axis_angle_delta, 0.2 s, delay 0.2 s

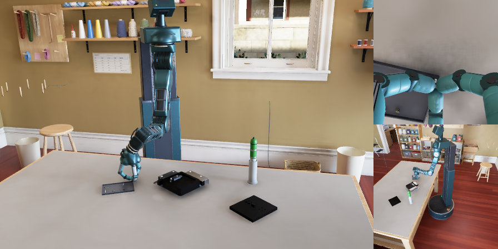R 381 -248 775, 0 0 -100, 31 95 0, 4, tips 0 -11 136, 9 5 136, -9 5 136. Base. Camera 1950 -385 1548, -92 25 -30, 27 96 -3

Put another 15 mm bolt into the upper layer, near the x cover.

position: 0.0 0.0 -0.2; gripper: 0.6; thumb: 0.0 -0.1 0.0; index: 0.1 0.0 0.0; middle: -0.1 0.1 0.0
base: 0.0 0.0 0.0
